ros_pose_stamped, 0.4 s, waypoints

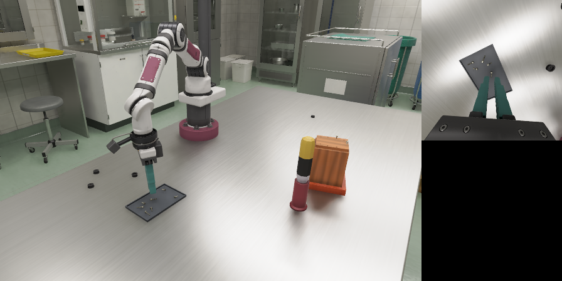R 192 -460 47, 1 4 -100, -83 55 1, 12. Camera 745 -935 530, -53 73 -43, 81 59 0
pose: {position: {x: 0.1918, y: -0.4596, z: 0.0475}, orientation: {x: -0.472, y: 0.881, z: 0.016, w: 0.017}}
gripper: {position: 0.0121}

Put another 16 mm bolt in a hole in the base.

pose: {position: {x: 0.1871, y: -0.4693, z: 0.0290}, orientation: {x: -0.501, y: 0.865, z: 0.019, w: 0.028}}
